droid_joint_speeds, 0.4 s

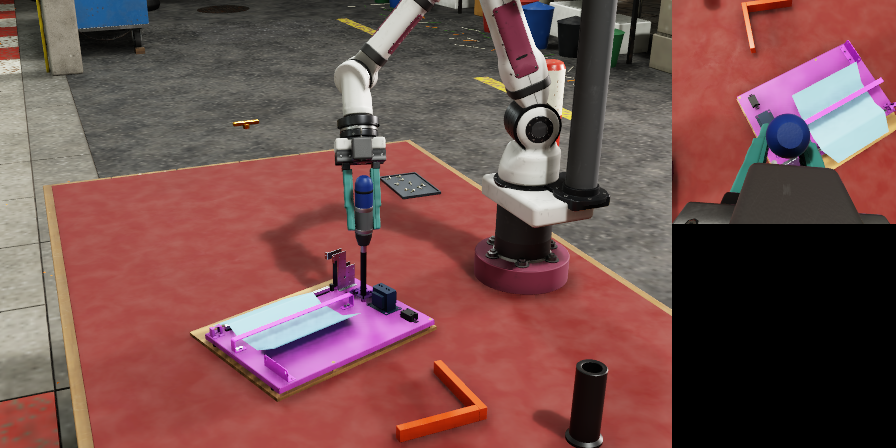R joints 16 14 126 24 56 -134, 322 27 924, 12 45 -89, 97 -26 1, 29. Camera 795 1218 1456, -31 -87 -38, -94 34 -2

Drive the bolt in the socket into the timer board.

[-0.01, 0.01, 0.02, 0.03, -0.03, -0.01, 1.00]
